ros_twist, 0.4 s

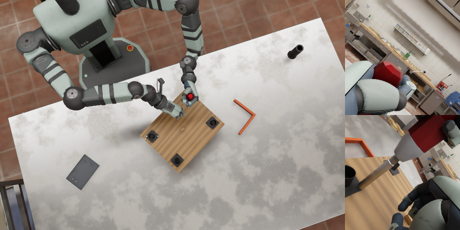R 593 144 167, 21 11 -97, 86 45 23, 0, tips 15 30 91, 15 49 92, 5 36 62, -8 33 55. L 601 159 299, 33 -94 11, -94 -34 -8, 0, tips 30 -55 86, 16 -29 61, 5 -28 60, -8 -25 56. Base. Camera 752 14 1418, -13 8 -99, 55 84 0

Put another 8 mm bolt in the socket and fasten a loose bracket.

right_twist: {linear: {x: -0.001, y: -0.001, z: 0.001}, angular: {x: 0.00, y: 0.00, z: 0.00}}
right_gripper: {position: 0.000}
right_thumb: {thumb_x: 0.000, thumb_y: 0.000, thumb_z: 0.000}
right_index: {index_x: 0.000, index_y: 0.000, index_z: 0.000}
right_middle: {middle_x: 0.000, middle_y: 0.000, middle_z: 0.000}
right_ring: {ring_x: 0.000, ring_y: 0.000, ring_z: 0.000}
left_twist: {linear: {x: 0.000, y: 0.000, z: -0.013}, angular: {x: 0.00, y: 0.00, z: 0.00}}
left_gripper: {position: 0.000}
left_thumb: {thumb_x: 0.000, thumb_y: 0.000, thumb_z: 0.000}
left_index: {index_x: 0.000, index_y: 0.000, index_z: 0.000}
left_middle: {middle_x: 0.000, middle_y: 0.000, middle_z: 0.000}
left_ring: {ring_x: 0.000, ring_y: 0.000, ring_z: 0.000}
cmd_vel: {linear: {x: 0.000, y: 0.000}, angular: {z: 0.000}}
